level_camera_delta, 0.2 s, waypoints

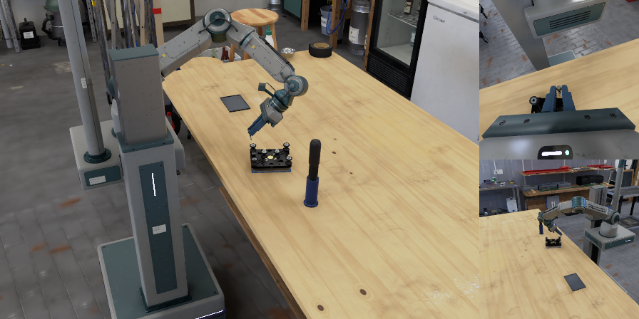R 33 879 1570, -67 74 -5, -10 -2 100, 11. Base. Camera 1006, -1 54 84, 100 1 0

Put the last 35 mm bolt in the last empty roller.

R516517433496503521489 B500500500
